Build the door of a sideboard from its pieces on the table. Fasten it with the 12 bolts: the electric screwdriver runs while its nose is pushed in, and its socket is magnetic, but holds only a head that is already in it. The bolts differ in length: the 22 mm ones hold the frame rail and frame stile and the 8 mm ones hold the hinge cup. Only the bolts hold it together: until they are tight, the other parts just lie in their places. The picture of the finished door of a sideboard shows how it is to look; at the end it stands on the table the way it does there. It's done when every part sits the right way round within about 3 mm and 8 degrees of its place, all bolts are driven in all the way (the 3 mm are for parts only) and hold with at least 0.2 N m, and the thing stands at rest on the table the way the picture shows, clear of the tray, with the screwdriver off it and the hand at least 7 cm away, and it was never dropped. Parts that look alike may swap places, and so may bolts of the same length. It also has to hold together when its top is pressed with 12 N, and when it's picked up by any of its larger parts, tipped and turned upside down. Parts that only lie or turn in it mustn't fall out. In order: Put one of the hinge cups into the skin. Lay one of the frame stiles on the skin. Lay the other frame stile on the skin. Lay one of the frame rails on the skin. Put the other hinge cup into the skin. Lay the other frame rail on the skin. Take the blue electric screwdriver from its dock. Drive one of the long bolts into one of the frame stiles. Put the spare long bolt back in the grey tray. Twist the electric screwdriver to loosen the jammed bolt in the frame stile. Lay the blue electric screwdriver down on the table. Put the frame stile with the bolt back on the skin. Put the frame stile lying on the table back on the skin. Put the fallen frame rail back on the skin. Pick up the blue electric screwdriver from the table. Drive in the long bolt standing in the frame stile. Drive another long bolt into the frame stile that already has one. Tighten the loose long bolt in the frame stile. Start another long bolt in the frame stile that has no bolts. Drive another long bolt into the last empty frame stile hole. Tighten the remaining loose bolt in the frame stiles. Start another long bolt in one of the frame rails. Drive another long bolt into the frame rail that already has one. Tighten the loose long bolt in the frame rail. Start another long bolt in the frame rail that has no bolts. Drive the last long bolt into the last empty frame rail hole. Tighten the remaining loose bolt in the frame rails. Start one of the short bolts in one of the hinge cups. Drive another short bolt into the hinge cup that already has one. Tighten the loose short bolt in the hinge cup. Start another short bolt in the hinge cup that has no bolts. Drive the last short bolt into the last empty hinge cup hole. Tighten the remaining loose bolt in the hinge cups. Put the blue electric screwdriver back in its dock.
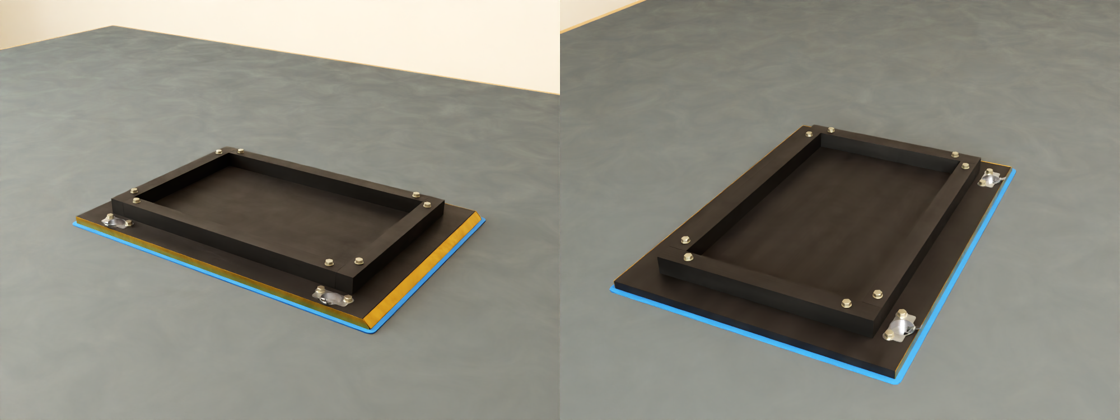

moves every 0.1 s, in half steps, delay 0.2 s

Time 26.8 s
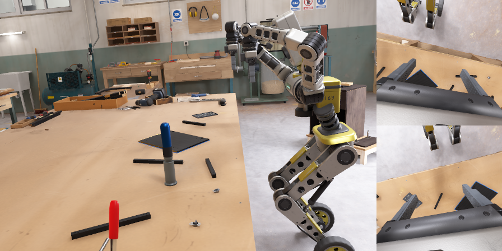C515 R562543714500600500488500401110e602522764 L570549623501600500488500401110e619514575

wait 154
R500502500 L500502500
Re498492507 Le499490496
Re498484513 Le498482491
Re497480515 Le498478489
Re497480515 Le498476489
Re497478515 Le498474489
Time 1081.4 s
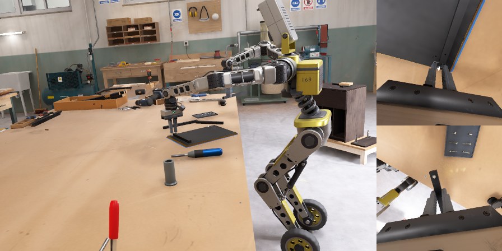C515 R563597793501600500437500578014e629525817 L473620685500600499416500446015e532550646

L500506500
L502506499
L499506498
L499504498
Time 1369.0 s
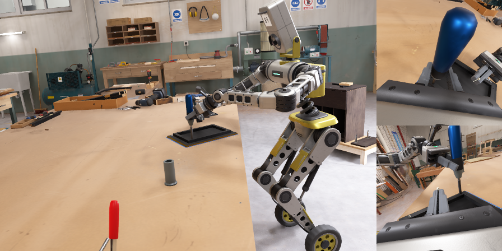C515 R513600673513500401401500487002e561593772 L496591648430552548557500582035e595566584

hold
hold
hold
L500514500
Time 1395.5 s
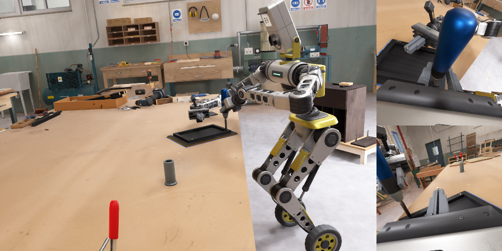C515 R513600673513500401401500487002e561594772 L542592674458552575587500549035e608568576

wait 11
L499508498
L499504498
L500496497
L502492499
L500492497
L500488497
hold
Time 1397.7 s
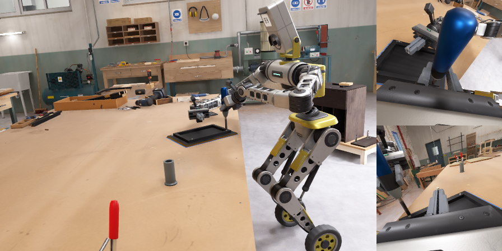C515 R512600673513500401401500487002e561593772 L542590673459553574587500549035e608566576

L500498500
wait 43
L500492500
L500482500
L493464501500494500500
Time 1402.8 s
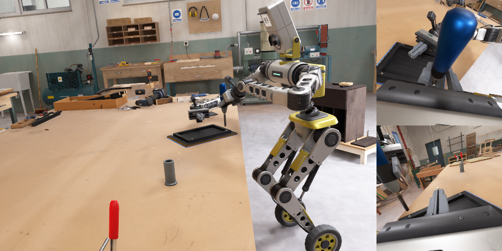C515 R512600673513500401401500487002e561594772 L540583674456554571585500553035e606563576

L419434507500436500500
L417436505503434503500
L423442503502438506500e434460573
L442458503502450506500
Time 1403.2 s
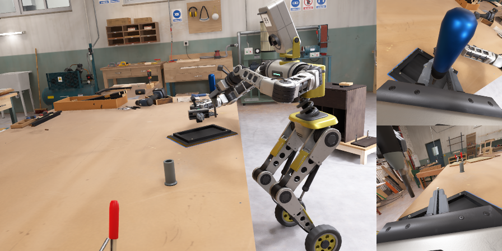C515 R512600673513500401401500487002e561594772 L525571675433557549559500581035e592556585

L460478500502464506500
L477496498501480504500
L490504498500492503500
L499506498
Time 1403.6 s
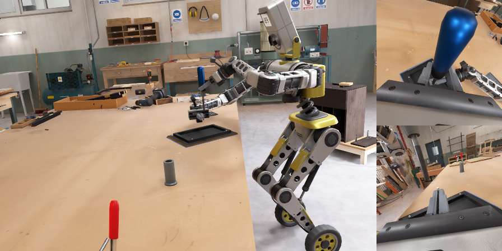C515 R512600673513500401401500487002e561593772 L513562676419554524528500596035e581550598

hold
hold
hold
hold
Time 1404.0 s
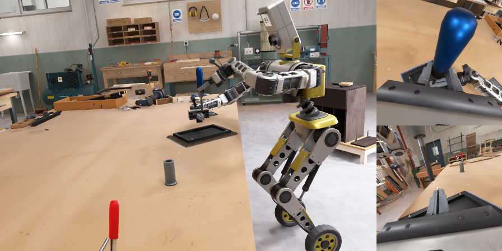C515 R512600673513500401401500487002e561593772 L511563676417553519522500598035e580551600

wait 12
L500500500
L500504497
L498510494
L495514491
L495516494
L497514497
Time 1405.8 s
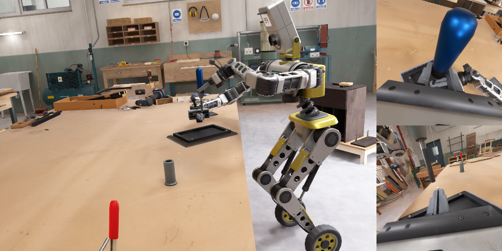C515 R512600673513500401401500487002e561593772 L511564675417553519522500598035e581551599

R500498500 L499512498
L500510497
L502508499
L502506499
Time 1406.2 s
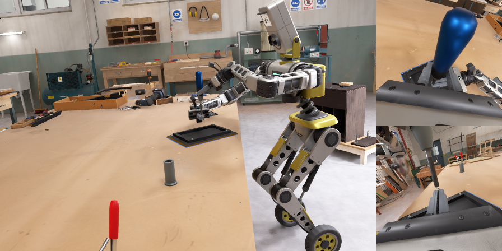C515 R512600673513500401401500487002e561593772 L510567674417553519522500598035e581553598

L500506500
L500508500
L500508500
L500510500
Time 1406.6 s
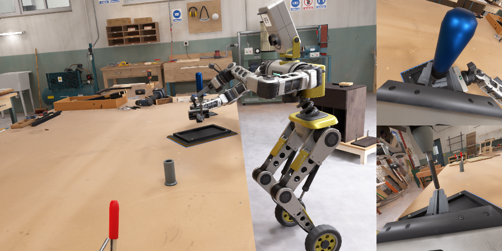C515 R512600673513501401401500487002e561593772 L510569674417552519522500597035e581554598

L500512500500500497500
R502494499497500500507 L500512500
R500494500497500500507 L500510500
R500494500497500500490
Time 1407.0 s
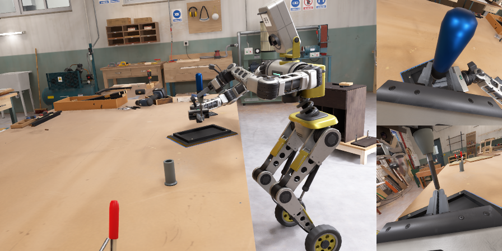C515 R512601673513501401401500487001e561593772 L510570674417552519522500597035e581555598

hold
hold
L503506500499500498500
L503504500
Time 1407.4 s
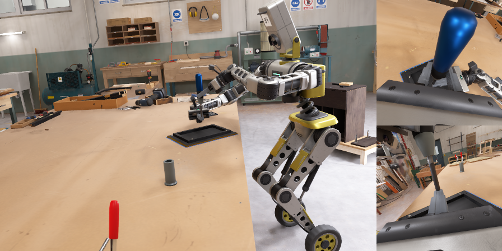C515 R512600673513501401401500487000e561594772 L510570674417552519522500598035e581555598

L503502500500500500500
L503500500
hold
L500502500
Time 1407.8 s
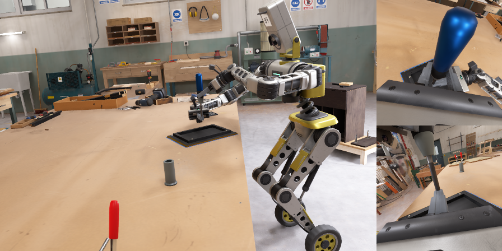C515 R512600673513500401401500487000e561594772 L510570674417552519522500598035e581555598

L500502500
hold
hold
hold
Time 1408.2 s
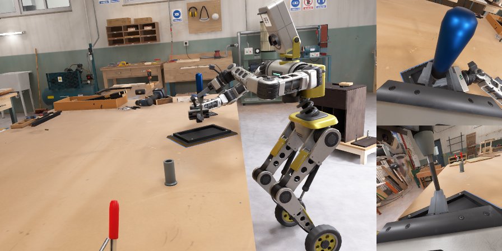C515 R512600673513500401401500487000e561593772 L510570674417552519522500598035e581555598

hold
hold
hold
hold
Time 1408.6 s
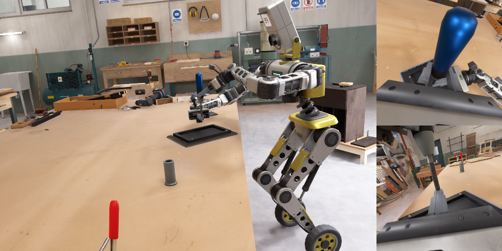C515 R512600673513500401401500487000e561594772 L510570674417552519522500598035e581555598

hold
hold
hold
R500498500500500500514
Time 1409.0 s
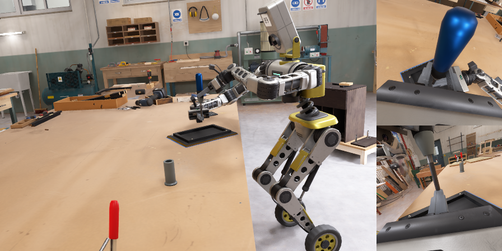C515 R512600673513500401401500487000e561594772 L510570674417552519522500598035e581555598

hold
hold
hold
hold
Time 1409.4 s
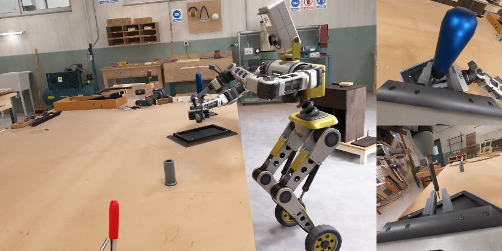C515 R512600673513501401401500487014e561593772 L510570674417553519522499598035e581555598

L498496501
hold
hold
L500496500
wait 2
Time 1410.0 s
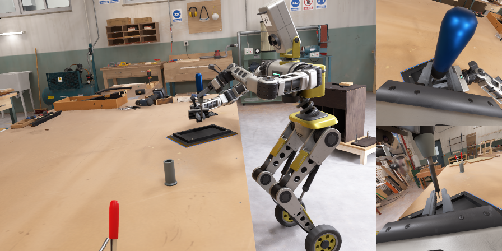C515 R512600673513500401401500487014e561593772 L510570674417553519522500598035e581555598

hold
hold
hold
hold
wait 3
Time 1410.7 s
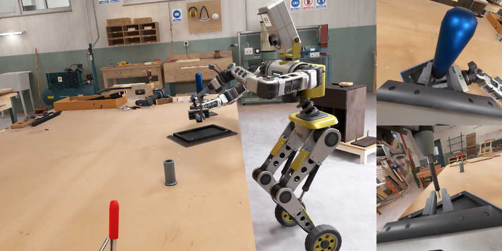C515 R512600673513500401401500487014e561593772 L510570674417553519522500598035e581555598

hold
hold
hold
hold
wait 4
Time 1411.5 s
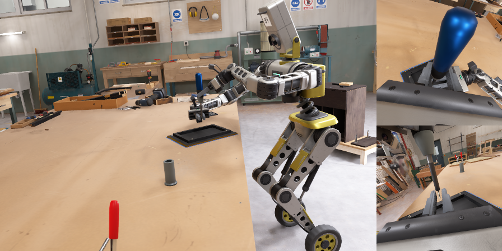C515 R512600673513500401401500487014e561593772 L510570674417553519522500598035e581555598

hold
hold
hold
hold
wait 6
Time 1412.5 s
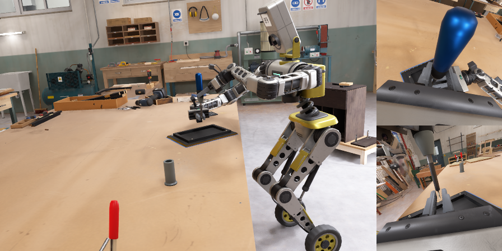C515 R512600673513500401401500487014e561593772 L510570674417553519522500598035e581555598

hold
hold
hold
hold
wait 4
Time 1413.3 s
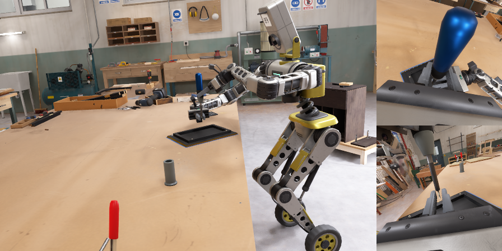C515 R512600673513500401401500487014e561593772 L510570674417553519522500598035e581555598

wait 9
R500500503
R501500510 L500494500
R500500524502500499500 L500492503500502500500
R498500541506502492500 L504490510500508500500
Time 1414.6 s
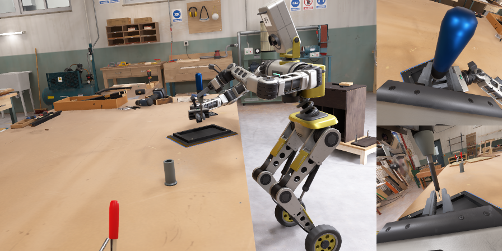C515 R512600673513500401401500487014e561593772 L510570674417553519522500598035e581555598

R497502558514502480503 L507494526499520498500
R501506568522504465500 L512504548497536497500e502496499
R502508575532506454497e505444564 L518516569497552497500
R503510580539508445500 L524526585500566497500e498510504
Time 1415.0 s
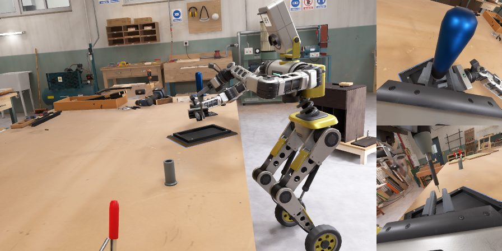C515 R512600681512505401401508488017e563591779 L510569677419554524529500596035e581554598

R504516581543514439500e508442562 L527532593502574499500
R504508584541518441500 L528526590504570505500
R507516587543522439500 L526536576505560503500
R505506585542526442500 L517530554505542503500
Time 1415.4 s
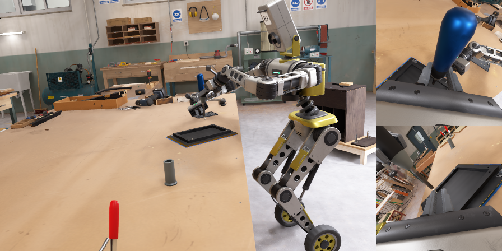C515 R512602695512523403409541499014e564578792 L514573691435556552562500578035e580556600

R507512584542530445503 L511530531504526505500
R507512584541534446500 L506524513
R507512587542538448500 L501514504
R507512587542542451497 L501506502
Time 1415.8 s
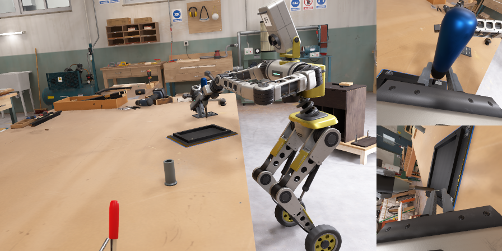C515 R514605714511548413436571531014e568567801 L518580705459553574587500549035e578562604

R505512585542546453500 Le499494498
R505510585541548456500e520470520 L502498499502500499500
R505508588540552460500
R504506590541554465500
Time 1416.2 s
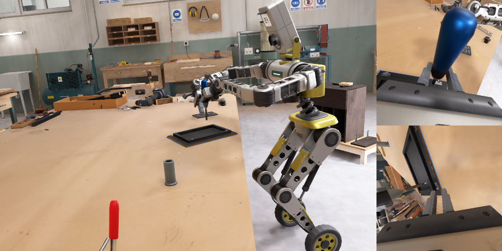C515 R515608734508571430484570569014e573560807 L519583707460552576589500546035e578563604

R504508590541556467500 L500498500
R502508588539560472503 L500500500500500500500
R502508588537562476500
R504506590538562480500
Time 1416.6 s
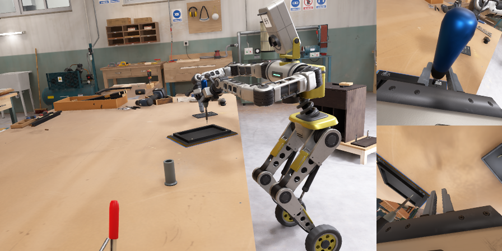C515 R515609754506587451531545584014e578555811 L519583706460552576589500546035e578563604

R504504590538564483497
R505504591538566489500
R507506587536564493500
R505512575530556495500
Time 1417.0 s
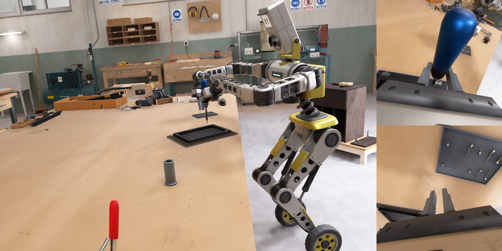C515 R516611773503597475572515567014e582554813 L519583706461552576589500546035e578563604

R502520557523544499500
R502530536516528500500
R503532519508514501503
R500524506e499496498
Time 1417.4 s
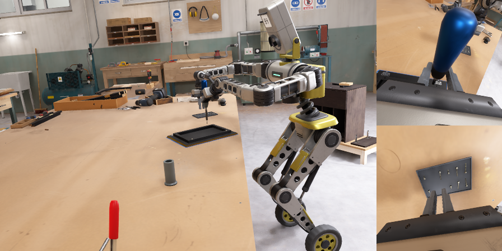C515 R517613787501600495593502537014e585554815 L519583706461552576589500546035e578563604

R500514500500502500497
R502506499500500500500
hold
R500498500
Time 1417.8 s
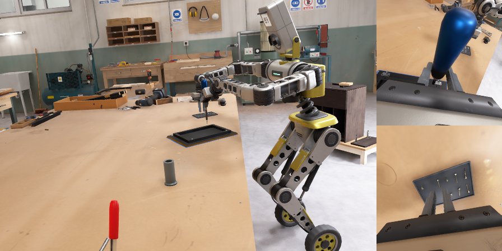C515 R517618791500600500596500528014e584553815 L519583707461552576589500546035e578563604

hold
hold
R500500500500500500503
hold
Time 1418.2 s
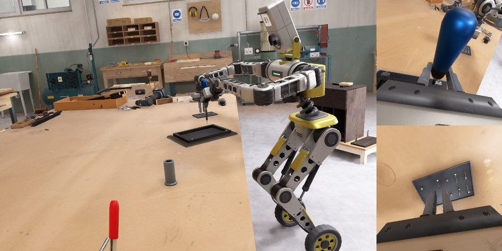C515 R517619791500600500596500528014e585554815 L519583706461552576589500546035e578563604

R500500500500500500497
hold
hold
hold
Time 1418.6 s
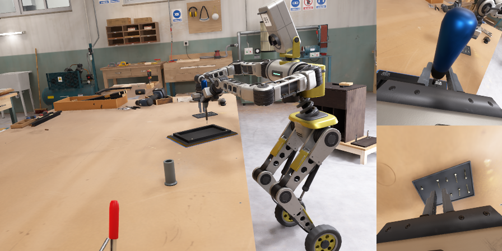C515 R517619791500600500596500528015e585554815 L519583706461552576589500546035e578563604

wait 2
R500500500500500500503
hold
R502500499500500500497
hold
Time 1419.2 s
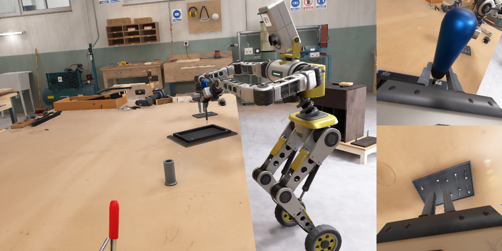C515 R517619791500600500596500528017e584554815 L519583706461552576589500546035e578563604

hold
hold
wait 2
R500498500500500500503
hold
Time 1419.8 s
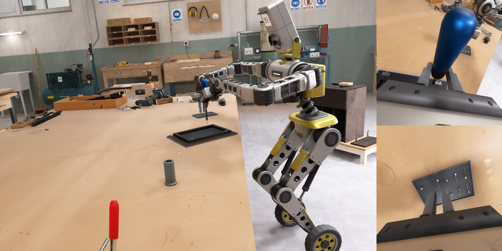C515 R517619791500600500596500528014e585554815 L519583706461552576589500546035e578563604

R500500500500500500497
R500500500
hold
hold
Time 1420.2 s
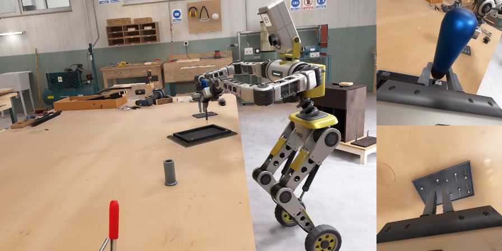C515 R517619791500600500596500528014e585554815 L519583706461552576589500546035e578563604

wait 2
R500500500500500500503
hold
R500502503500500500497 L504498502
R498506507 L508500503
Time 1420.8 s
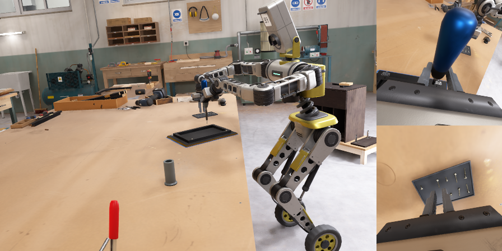C515 R517619791500600500596500528017e584554815 L519583706461552576589500546035e578563604

R498512513 L514502507
R497518515 L515504508
R499518514 L515504508
R499514508 L512504508
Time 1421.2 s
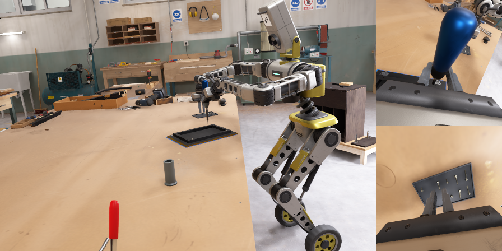C515 R517620792500600500596500528014e584554815 L520583707460552576589500546035e578563604

R500510503500500500503 L507506505
R500510500500500500503 L504506502
R500508500500500500497 L503506500
R500506500 L500504500
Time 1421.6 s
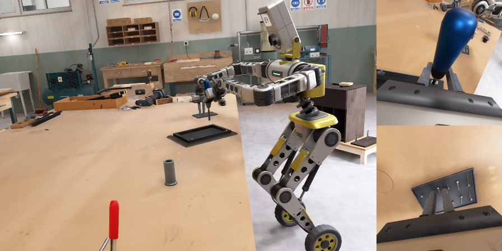C515 R516623794500600500596500528016e584554814 L522584709460552576589500547035e578564604

L500504500
L500506500
hold
R501502502500500500497 L502502499
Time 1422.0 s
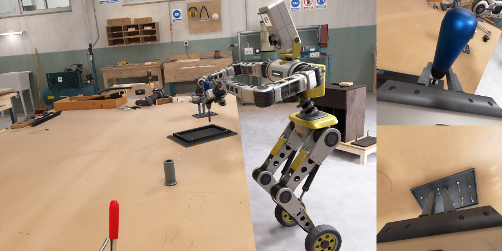C515 R516624794500600500596500528016e584555814 L523586709461552576589500546035e578564604

hold
R501502502500500500497
hold
R500502500500500500497
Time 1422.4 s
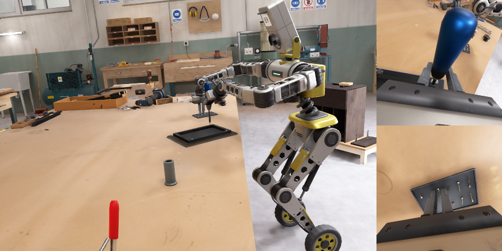C515 R516624794500600500596500528011e584555814 L523587709461552576589500546035e579565604

hold
R500502500500500500511
hold
hold
